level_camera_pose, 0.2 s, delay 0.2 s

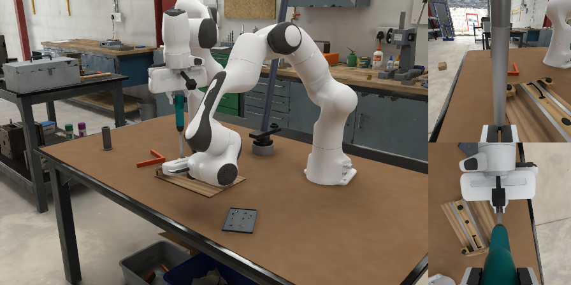R -122 322 1379, 0 100 0, -86 0 -51, 35. L -115 538 1370, -53 16 83, 84 -1 54, 3. Camera 686, 0 33 95, 100 1 0
R470580595500600500414500449035 L471634592447516583584499554003

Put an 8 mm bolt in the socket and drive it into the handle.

R470580595500600500414500449000 L471635593448500586586500552005
